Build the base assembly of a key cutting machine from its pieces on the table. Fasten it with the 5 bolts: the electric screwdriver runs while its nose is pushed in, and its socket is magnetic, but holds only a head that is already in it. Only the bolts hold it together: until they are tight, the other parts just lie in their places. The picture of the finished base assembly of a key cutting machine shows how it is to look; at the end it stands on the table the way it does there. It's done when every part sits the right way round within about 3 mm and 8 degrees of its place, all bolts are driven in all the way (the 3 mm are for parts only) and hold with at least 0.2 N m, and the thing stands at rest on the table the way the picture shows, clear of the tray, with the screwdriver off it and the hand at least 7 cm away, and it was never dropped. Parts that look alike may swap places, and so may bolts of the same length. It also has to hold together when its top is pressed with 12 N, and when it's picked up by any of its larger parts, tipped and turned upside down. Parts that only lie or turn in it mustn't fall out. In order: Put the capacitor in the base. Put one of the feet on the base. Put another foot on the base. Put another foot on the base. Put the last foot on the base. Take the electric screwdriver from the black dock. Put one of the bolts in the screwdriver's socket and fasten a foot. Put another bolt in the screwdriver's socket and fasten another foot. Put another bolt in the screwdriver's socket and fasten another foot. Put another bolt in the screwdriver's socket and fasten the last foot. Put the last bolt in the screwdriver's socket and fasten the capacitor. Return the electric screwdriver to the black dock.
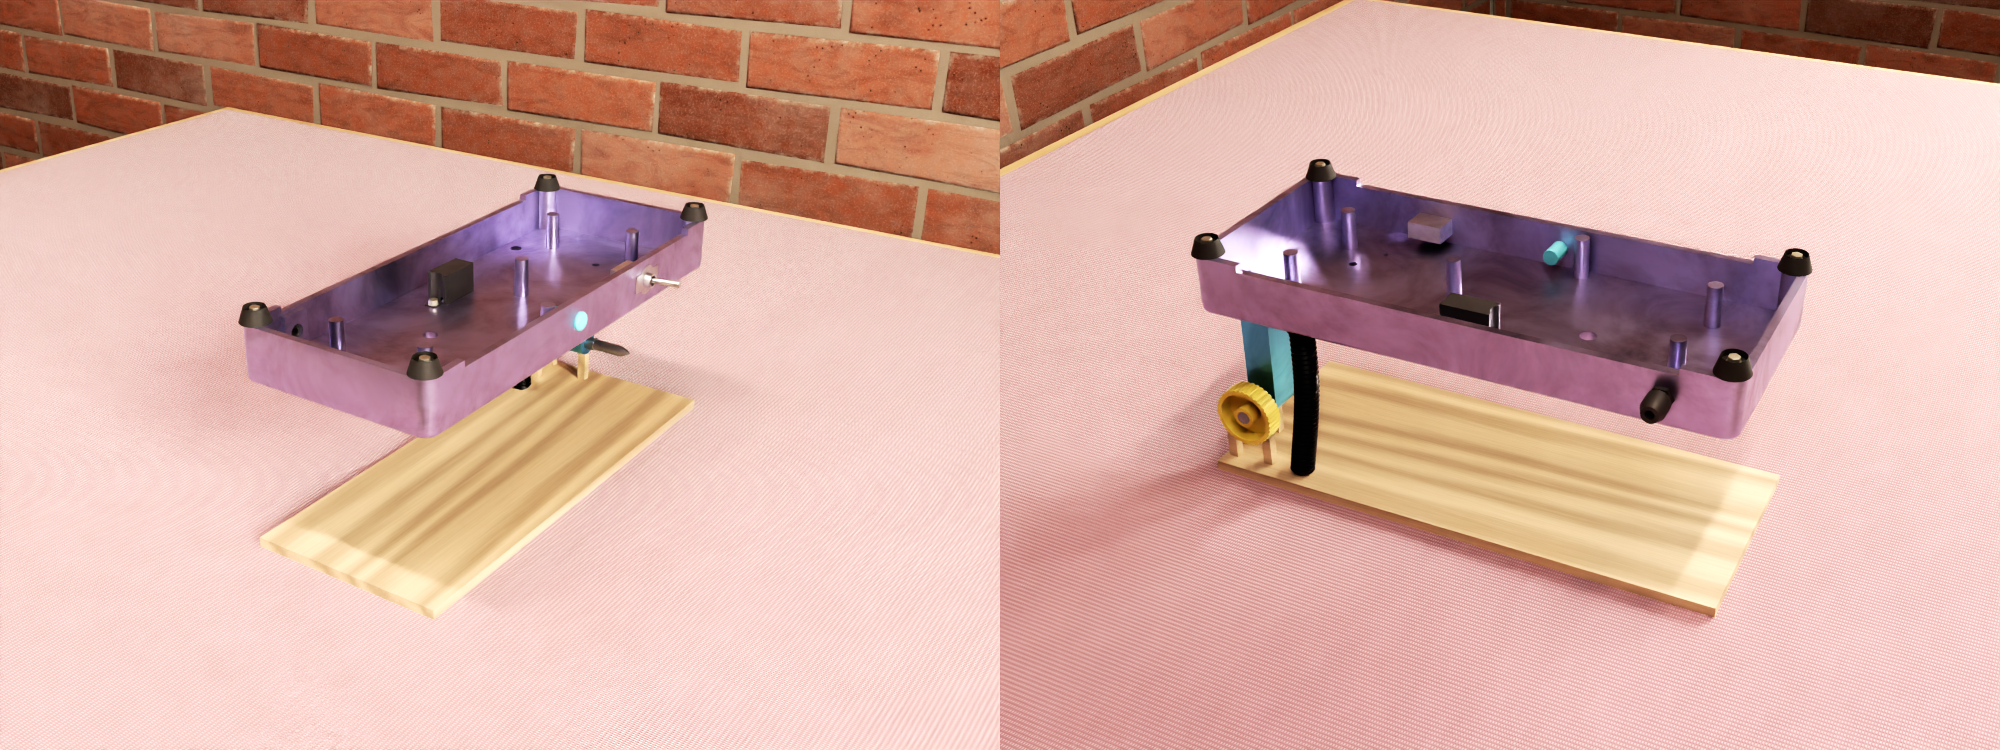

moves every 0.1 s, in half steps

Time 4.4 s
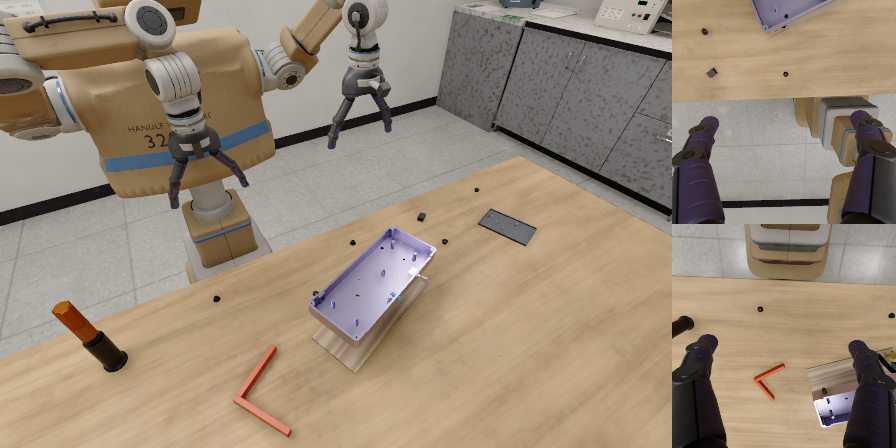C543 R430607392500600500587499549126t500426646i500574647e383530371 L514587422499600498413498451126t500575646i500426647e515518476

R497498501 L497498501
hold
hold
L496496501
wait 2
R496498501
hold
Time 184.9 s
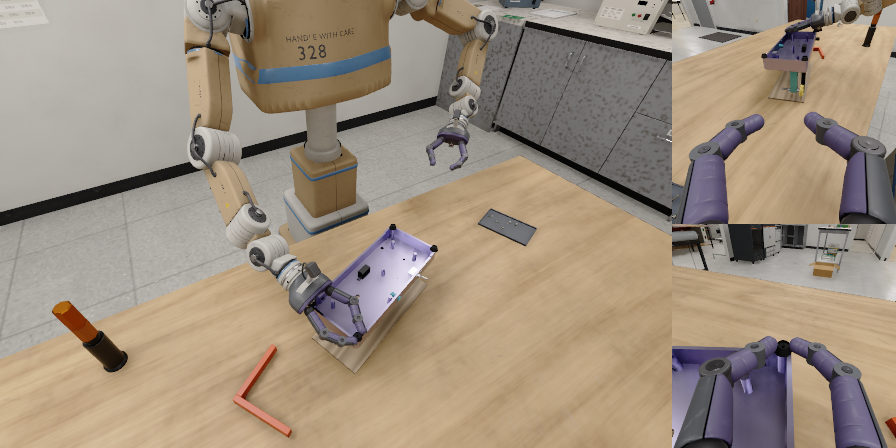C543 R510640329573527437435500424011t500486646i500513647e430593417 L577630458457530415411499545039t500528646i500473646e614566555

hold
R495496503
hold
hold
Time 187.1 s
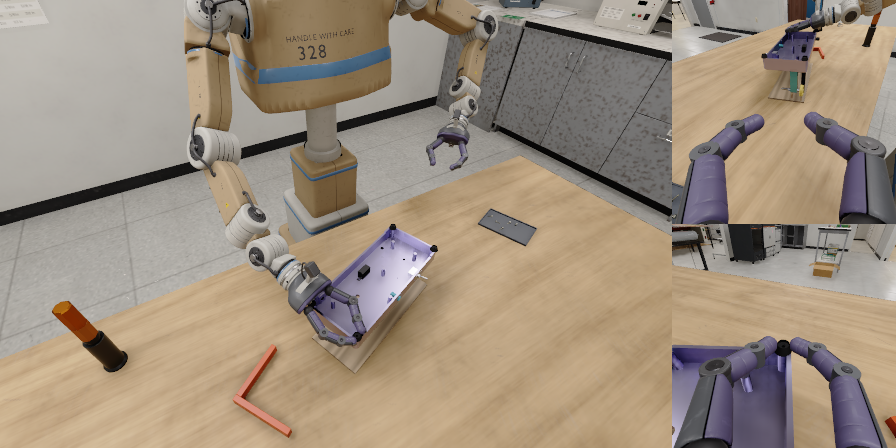C543 R509640329573527437435500424012t500485646i500513647e430594417 L577630458457530415411499545039t500528646i500473646e614566555

Ri500504500
hold
Rt500498500
Rt500498500
Rt500495500i500503499
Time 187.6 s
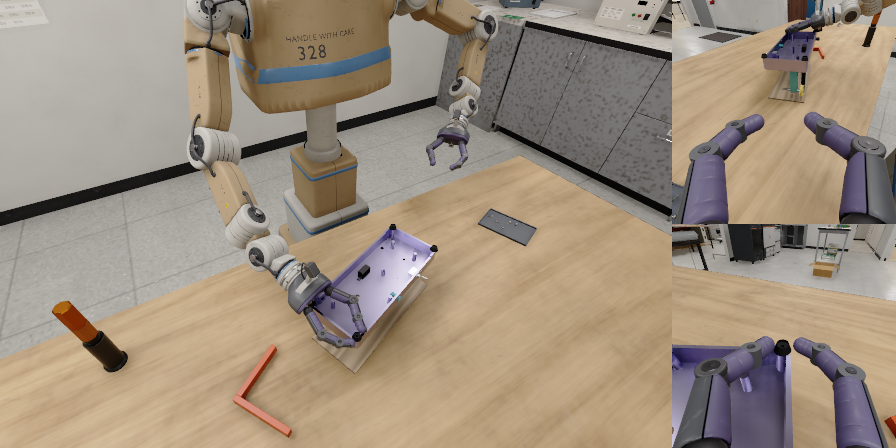C543 R509640329573527437435500424018t500482646i500517648e430594417 L577629458457530415411499545039t500528646i500473646e614566555

hold
Rt500495501
Ri500501500
R497496501t500496501i500502500
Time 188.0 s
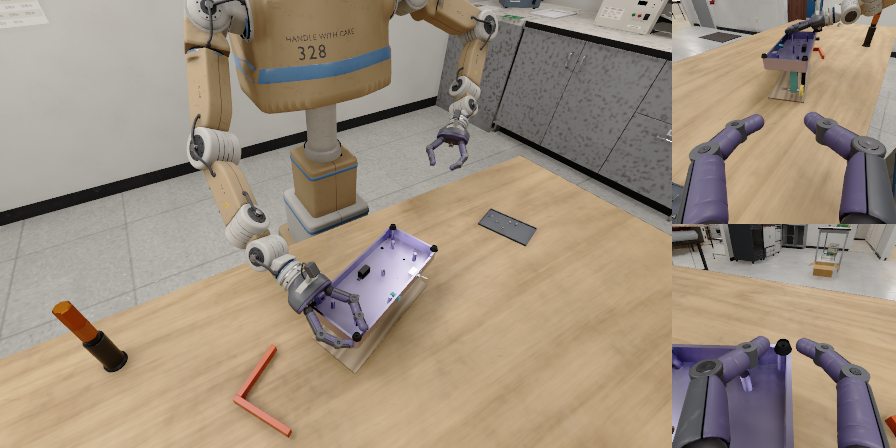C543 R509641329573527437435500424025t500478646i500520647e430594417 L577630458457530415411499545039t500528646i500473646e614566555

R497492501t500496500
R497486503t500495500i500503500
R497478501t500499500
R497470501t500502500
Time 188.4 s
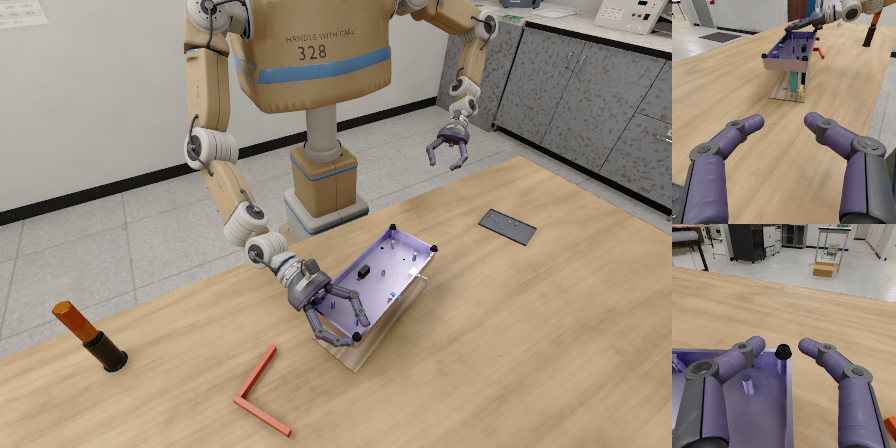C543 R509638329573527437435500424032t500474646i500522647e428594418 L577629458457530415411499545039t500528646i500473646e614566555

R497472501
R497482503
R497490501
hold
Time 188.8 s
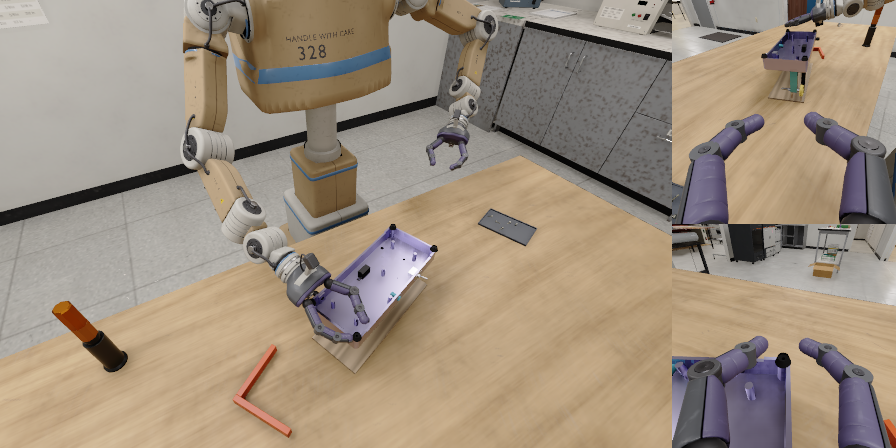C543 R509635329573527437435500424030t500476646i500523647e426594418 L577630458457530415411499545039t500528646i500473646e613566555

hold
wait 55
R499496504i500501500
R498494514500502500500
R498492527t500498500i500503500e479510514
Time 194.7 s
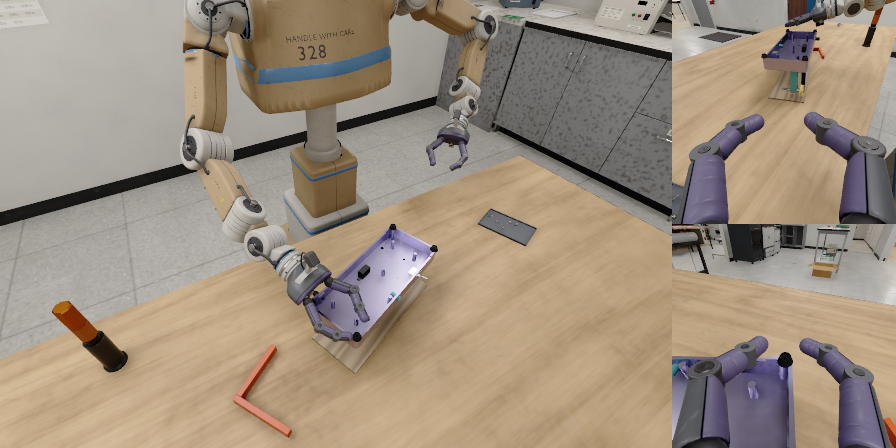C543 R509635331572527436434500425031t500476646i500523647e425595419 L577630457457530415411499545039t500528646i500473646e614566555

R499488554501504503500
R500484578501508504500t500496500i500504500
R498480590501510504500
R498480590501510503500
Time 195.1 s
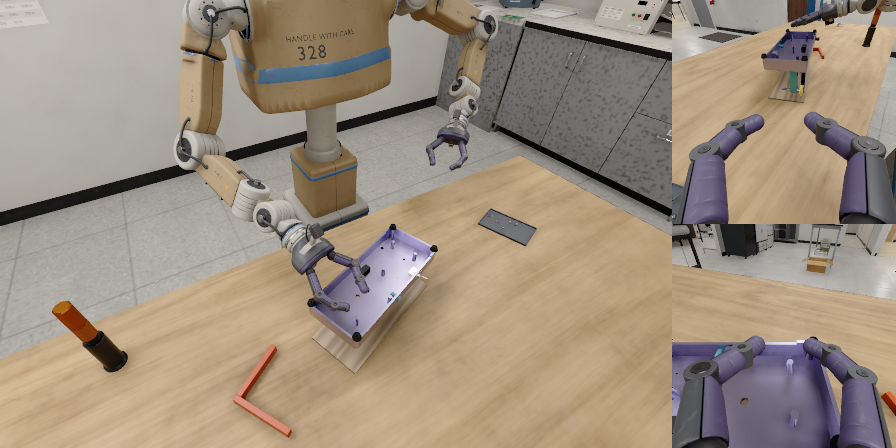C543 R509632346568530433430499429038t500472646i500527647e416601429 L577629458457530415411499545039t500528646i500473646e614566555

R499484569t500499500
R498490544500504500500
R498496520
hold
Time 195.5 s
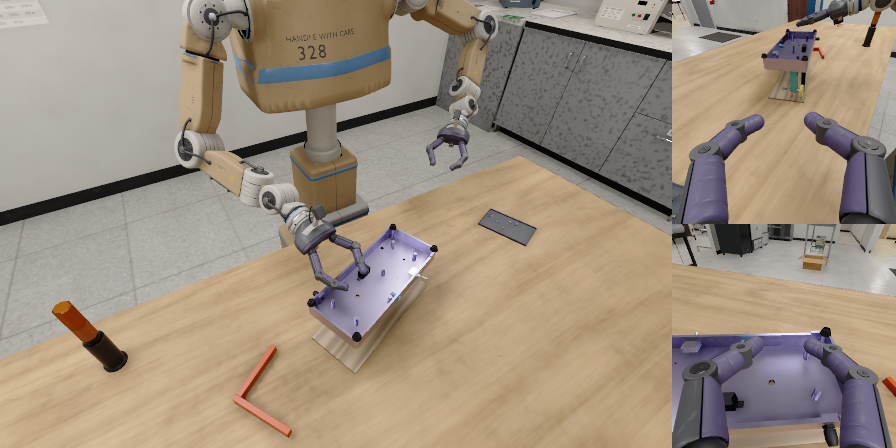C543 R509631354566531431428499430039t500472646i500528647e413604436 L577630458457530415411499545039t500528646i500473646e614567555

R497496501500500500500
hold
hold
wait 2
B500499500
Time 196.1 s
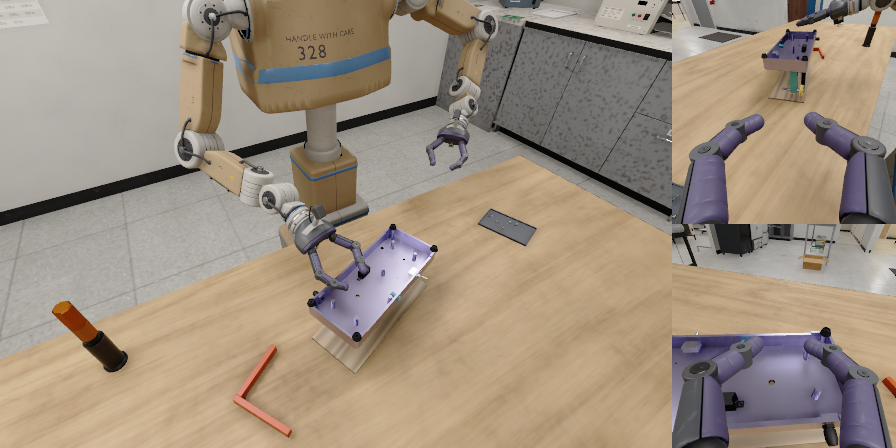C543 R509630354566531431428499430039t500472646i500528647e413604436 L577630458457530415411499545039t500528646i500473646e614566555

B500493500
B500483500
R494500498 B500471500
Re500496494 B500461500
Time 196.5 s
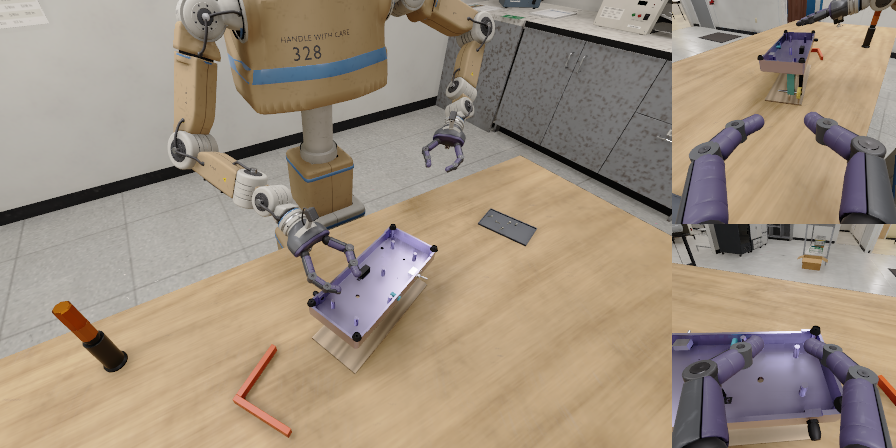C543 R504630351566531431428498431039t500472646i500528647e407604433 L572630455457530415411499545039t500528646i500473646e608567552

B500452500
B500445500
B500438500
B500433500
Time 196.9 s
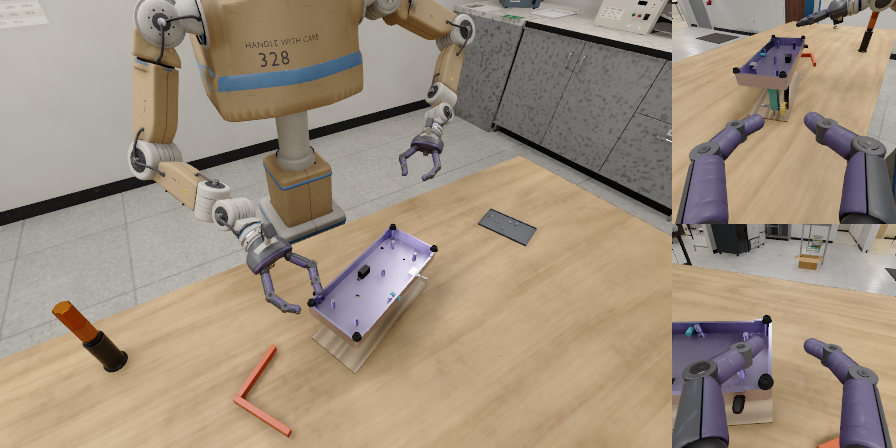C543 R484631340566531431428499431039t500472646i500528647e387603421 L552630443457530415411499545039t500528646i500473646e588567541

B500431500
B500429500
B500431500
B500433499
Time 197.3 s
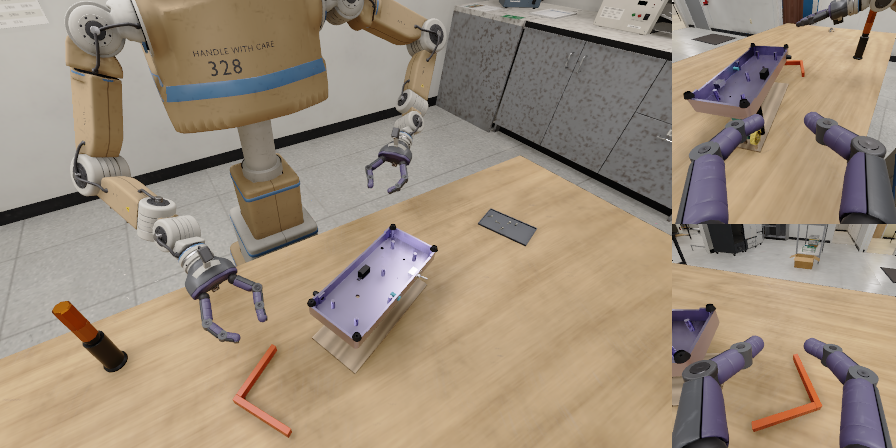C543 R459631326566531431428499430039t500472646i500528647e362603407 L526629429457530415411499545039t500528646i500473646e563566527

B500440499
B500446500
B500454500
B500466500
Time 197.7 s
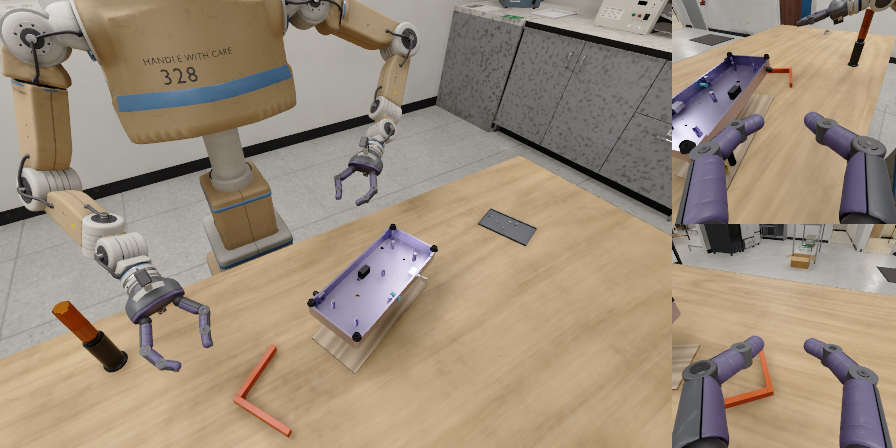C543 R438631315566531431428499430039t500472646i500528647e343603396 L506629418457530415411499545039t500528646i500473646e544566516

B500475500
B500487500
hold
hold
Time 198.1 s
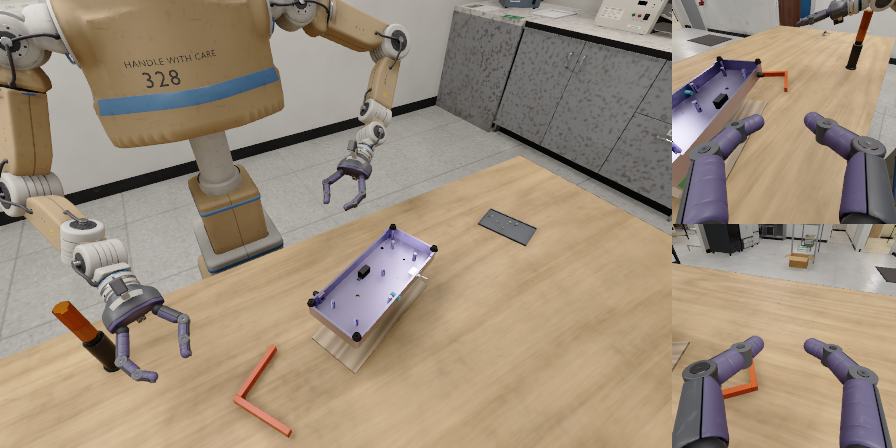C543 R433631312566531431428499430039t500472646i500528647e337603393 L500629415457530415411499545039t500528646i500473646e537566513

hold
hold
hold
hold
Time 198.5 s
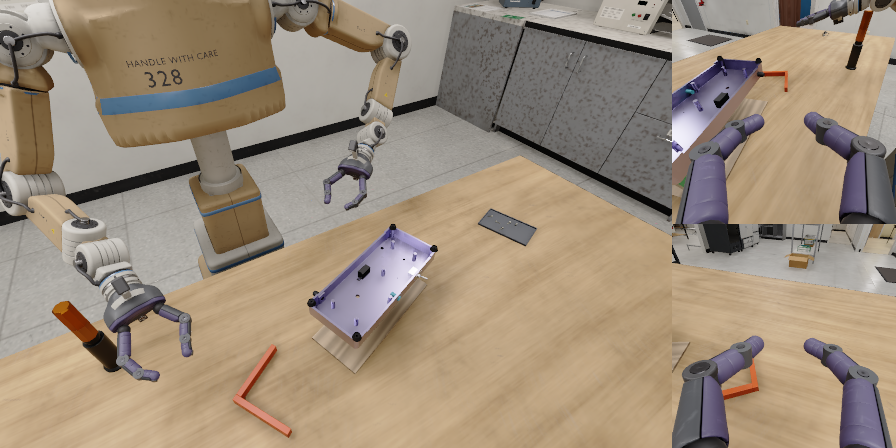C543 R433631312566531431428499431039t500472646i500528647e337603393 L501630415457530415411499545039t500528646i500473646e538566513

hold
hold
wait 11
R495496503t500499500i500501500
R488488505500498500500
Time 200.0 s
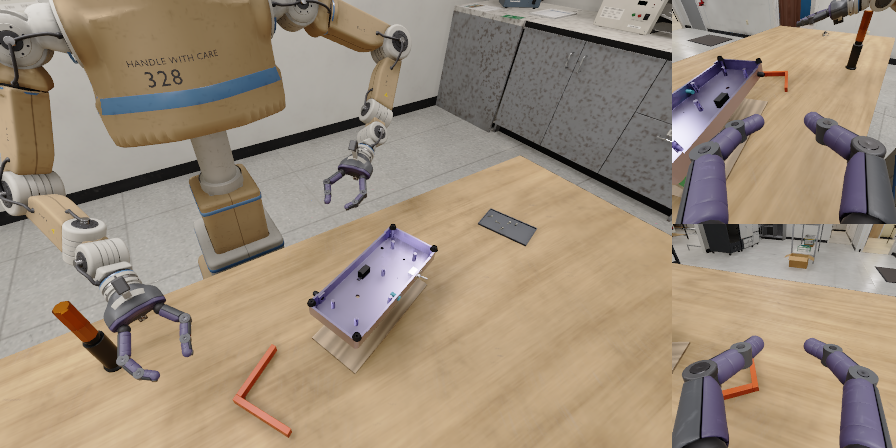C543 R433630312566531431428499431040t500472646i500528647e337603393 L501630415457530415411499545039t500528646i500473646e538566513

R475478507501494503500t500497500i500503500
R456460513503488505500
R438444518503484505500t500496500i500504500
R426432522503482505500
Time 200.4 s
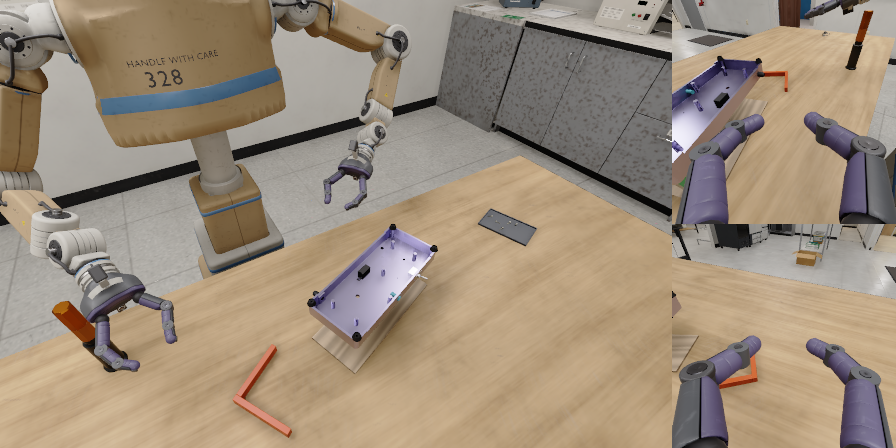C543 R425623315569534437433498426045t500469646i500530647e325598391 L501630415457530415411499545039t500528646i500473646e538566513

R421430523503480505500t500496500i500504500
R417438524504478508500
R412452524504478508500t500496500i500504500e402400483
R405470528504478506500
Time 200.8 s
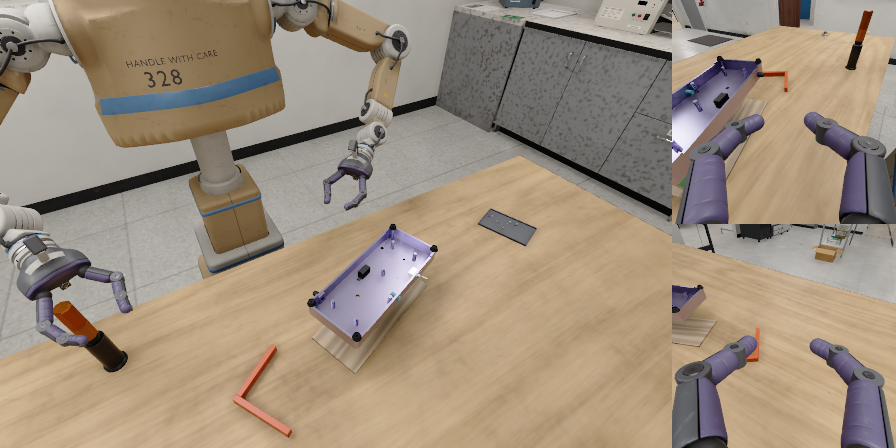C543 R408612320576539447444496417053t500465646i500534647e304582388 L501629415457530415411499545039t500528646i500473646e538566513

R402484529503478505500t500496500i500504500
R407492529503480505500
R412494526503482505500t500499500i500501500
R413494529503482503500t500498500i500503500e460428525
